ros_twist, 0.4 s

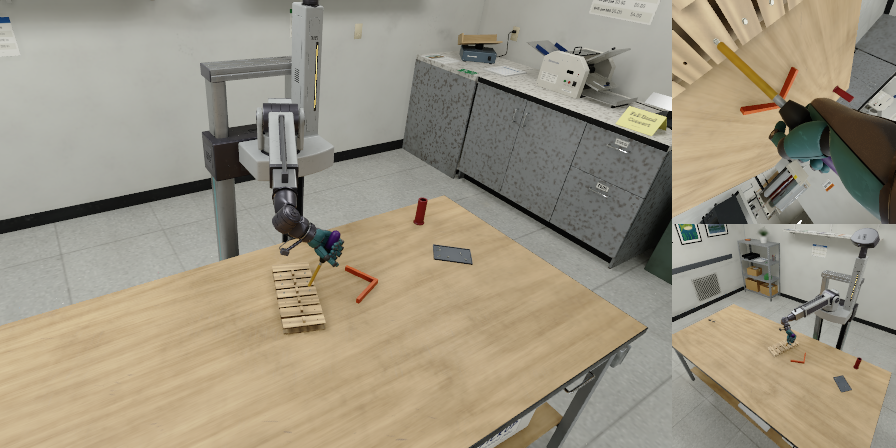R 654 -77 917, 85 40 -35, -53 66 -53, 0, tips 36 65 102, 19 31 73, 5 29 74, -8 26 68, -20 27 67. Base. Camera 1591 -749 1815, -69 47 -55, 53 85 6

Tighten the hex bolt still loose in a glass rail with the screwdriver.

twist: {linear: {x: -0.026, y: -0.148, z: 0.057}, angular: {x: 0.44, y: -0.06, z: -0.29}}
gripper: {position: 0.000}
thumb: {thumb_x: 0.003, thumb_y: 0.000, thumb_z: -0.001}
index: {index_x: 0.000, index_y: 0.000, index_z: 0.000}
middle: {middle_x: 0.000, middle_y: 0.000, middle_z: 0.000}
ring: {ring_x: 0.000, ring_y: 0.000, ring_z: 0.000}
little: {little_x: 0.000, little_y: 0.000, little_z: 0.000}
cmd_vel: {linear: {x: 0.000, y: 0.000}, angular: {z: 0.000}}
